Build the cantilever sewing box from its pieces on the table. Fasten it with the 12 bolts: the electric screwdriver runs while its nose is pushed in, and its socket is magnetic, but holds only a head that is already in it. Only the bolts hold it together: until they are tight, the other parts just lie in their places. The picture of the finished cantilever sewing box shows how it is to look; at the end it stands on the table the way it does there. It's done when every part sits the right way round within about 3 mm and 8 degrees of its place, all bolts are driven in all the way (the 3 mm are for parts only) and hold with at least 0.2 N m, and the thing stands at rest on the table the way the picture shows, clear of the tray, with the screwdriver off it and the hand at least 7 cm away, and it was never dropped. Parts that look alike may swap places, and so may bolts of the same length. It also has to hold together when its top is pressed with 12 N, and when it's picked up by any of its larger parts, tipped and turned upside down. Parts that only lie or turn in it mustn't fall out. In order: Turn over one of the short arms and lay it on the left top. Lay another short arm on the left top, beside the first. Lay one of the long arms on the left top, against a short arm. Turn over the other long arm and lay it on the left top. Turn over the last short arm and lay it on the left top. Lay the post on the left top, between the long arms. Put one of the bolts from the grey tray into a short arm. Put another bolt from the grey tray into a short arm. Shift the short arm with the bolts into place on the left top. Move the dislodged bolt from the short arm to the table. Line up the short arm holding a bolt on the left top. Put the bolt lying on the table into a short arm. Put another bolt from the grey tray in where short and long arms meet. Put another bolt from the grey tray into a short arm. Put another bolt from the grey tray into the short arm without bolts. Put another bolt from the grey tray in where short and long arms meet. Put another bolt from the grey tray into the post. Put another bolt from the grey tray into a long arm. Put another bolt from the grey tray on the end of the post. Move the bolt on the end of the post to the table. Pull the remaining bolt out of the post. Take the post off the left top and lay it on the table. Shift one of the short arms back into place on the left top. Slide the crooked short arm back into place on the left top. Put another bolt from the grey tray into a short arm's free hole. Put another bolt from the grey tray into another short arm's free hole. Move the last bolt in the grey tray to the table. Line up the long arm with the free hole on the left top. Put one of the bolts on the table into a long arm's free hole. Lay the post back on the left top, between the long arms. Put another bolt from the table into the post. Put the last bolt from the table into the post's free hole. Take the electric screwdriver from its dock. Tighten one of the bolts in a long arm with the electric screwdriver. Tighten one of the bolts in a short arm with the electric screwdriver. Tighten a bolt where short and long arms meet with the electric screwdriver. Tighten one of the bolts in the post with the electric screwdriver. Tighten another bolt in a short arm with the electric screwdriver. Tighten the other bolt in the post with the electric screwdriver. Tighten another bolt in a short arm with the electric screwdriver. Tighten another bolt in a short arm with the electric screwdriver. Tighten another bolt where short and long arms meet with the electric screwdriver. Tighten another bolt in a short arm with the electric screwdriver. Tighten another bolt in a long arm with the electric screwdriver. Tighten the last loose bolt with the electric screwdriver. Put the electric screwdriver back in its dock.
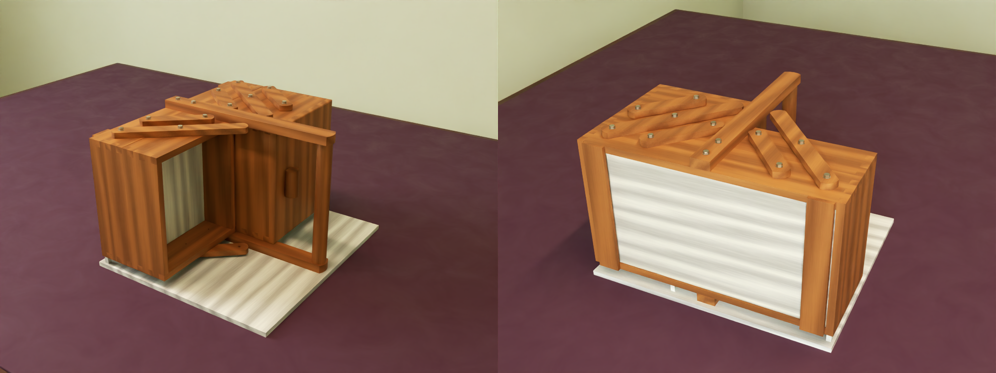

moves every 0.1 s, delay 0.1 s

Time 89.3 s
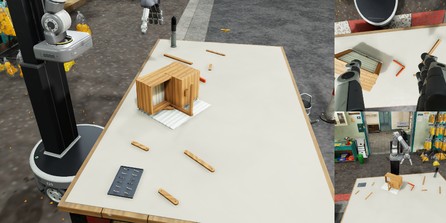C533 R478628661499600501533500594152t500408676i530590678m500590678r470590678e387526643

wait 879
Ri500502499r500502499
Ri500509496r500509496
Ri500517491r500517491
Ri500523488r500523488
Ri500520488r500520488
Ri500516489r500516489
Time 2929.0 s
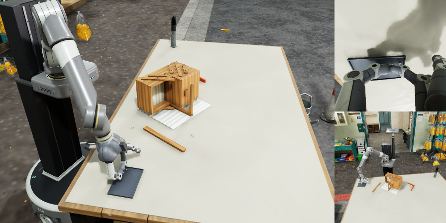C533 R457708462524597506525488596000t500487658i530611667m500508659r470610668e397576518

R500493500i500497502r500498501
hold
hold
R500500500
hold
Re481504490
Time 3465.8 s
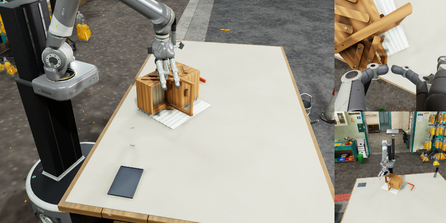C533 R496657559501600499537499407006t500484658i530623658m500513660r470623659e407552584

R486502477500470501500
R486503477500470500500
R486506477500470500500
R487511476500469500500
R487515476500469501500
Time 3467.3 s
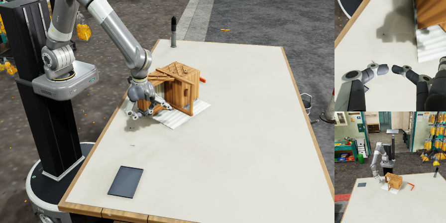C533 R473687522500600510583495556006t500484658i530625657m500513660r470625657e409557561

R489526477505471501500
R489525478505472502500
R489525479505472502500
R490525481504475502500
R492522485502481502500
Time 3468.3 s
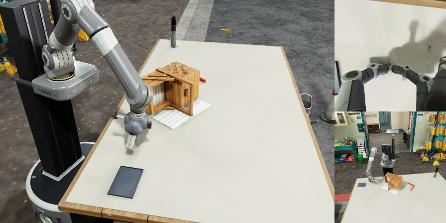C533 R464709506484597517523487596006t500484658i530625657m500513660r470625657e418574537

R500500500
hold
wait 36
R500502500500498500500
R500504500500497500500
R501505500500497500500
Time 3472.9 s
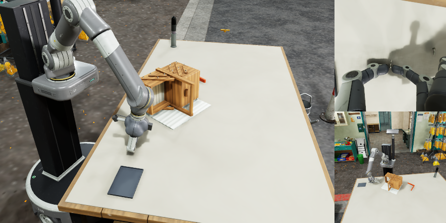C533 R464712506483597516519487597006t500484658i530625657m500513660r470625657e419575537

R500502500
R500502500
R500503500
R500504501
R500500500
hold
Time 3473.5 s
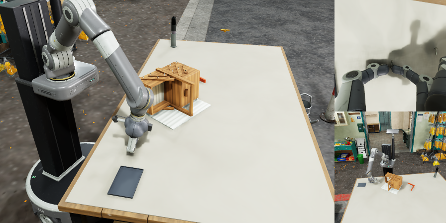C533 R464712505483597516519487597005t500485657i530625657m500513660r470625657e419576536

hold
hold
Rt500499502
hold
hold
hold
hold
hold
hold
hold
Rt500498501
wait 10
R499501499
R499501498t500501501m500497500
Rt500504500m500495500
Rt500504500m500495500
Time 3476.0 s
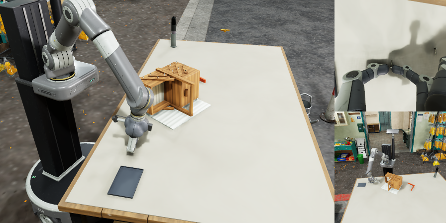C533 R464712505483597516519487597005t500485658i530625657m500513660r470625657e419576536

Rt500504500m500495500
R500500500t500499500m500499499
Rt500501499i500497503m500496497r500497503
Ri500493506r500493506
R500499500t500502499m500495498r500493506
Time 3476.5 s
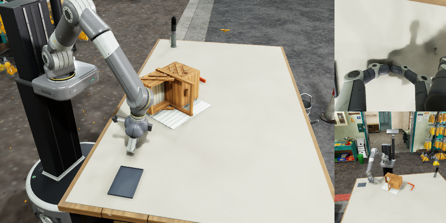C533 R464712505483597516519487597000t500487658i530624657m500510660r470624657e419576536

R500498500i500493506r500492506
R500495500i500493505r500492506
R500493500r500492506
R499490500i500497502r500492505
R499489500i500496503r500494504
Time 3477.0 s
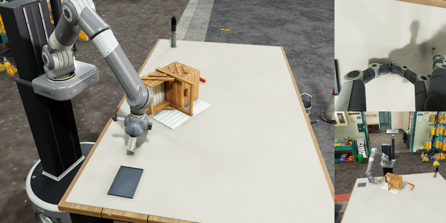C533 R464710505483597516519487597000t500487658i530613666m500508660r470613666e419575537

R500489500t500503498i500495503
R501491500i500496503r500497502
R500494500i500498501
Ri500498501
Ri500499500
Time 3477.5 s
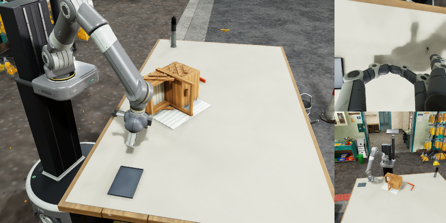C533 R464705505483597516519487597000t500487658i530609669m500508660r470606671e417572538

Ri500498501
Ri500498501e492501491
hold
hold
hold
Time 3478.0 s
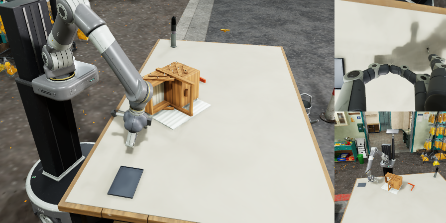C533 R464705505483597516519487597000t500487658i530605671m500508660r470605671e415572536

hold
hold
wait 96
Ri500501499r500501499
R500499500i500502499r500502499
R501496501t500502499i500503498r500503498
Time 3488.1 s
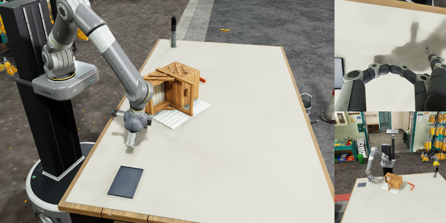C533 R464705505483597516519487597000t500487658i530605671m500508660r470605671e415573536

R501491502i500504498m500498499r500504498
R502482506499499500500i500503498r500503498
R503473509498499500500i500503498r500503498
R504464513498499500500
R506458517498498499500i500502499r500502499
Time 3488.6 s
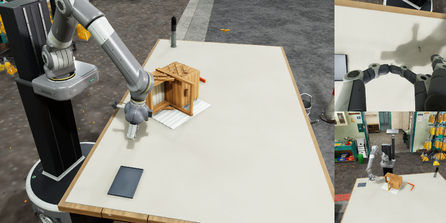C533 R465695508483598514518489598000t500487658i530610668m500508660r470610668e412568540

R507455519497498499500i500502499r500502499
R507453520497498500500
R506454521497498500500
R506455521497498500500r500501499
R508459524497497500500
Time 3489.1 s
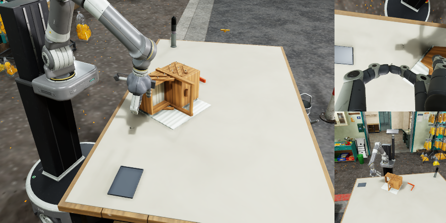C533 R468670519485599507514495599000t500487658i530612667m500508660r470613667e404557556

R510464527497497500500
R512473533496496499500
R513481540494496499500
R514488546493495499500r500499500
R516492549493495498500
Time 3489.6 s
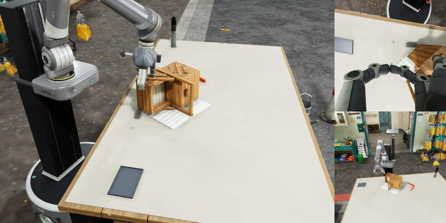C533 R475654537487599497507504600000t500487658i530612667m500508660r470613666e397551569

R516494549493495498500
R515494549493495498500r500501500
R515494548493495497500
R515494548494495497500
R516493548494495497500
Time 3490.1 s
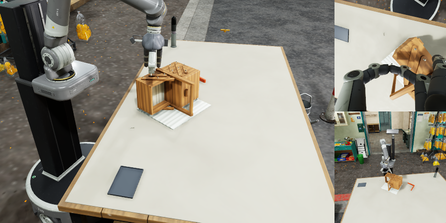C533 R484650564492598481498518598000t500487658i530612667m500508660r470614666e396549578

R517493549493495496500
R515496548493495496500
R513499545494496497500
R512505539495497497500
R510512531495497498500
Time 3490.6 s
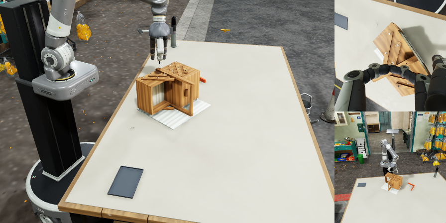C533 R493648590500595469491531595000t500487658i530612667m500508660r470613666e402550584

R507518521497497498500
R505521512
R502518505
R500512501
R499506500
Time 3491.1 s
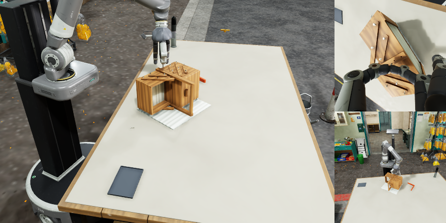C533 R496658598503594465489535593000t500487658i530612667m500508660r470613666e410553586

R500502500
R500501500500500500500
hold
hold
hold
hold
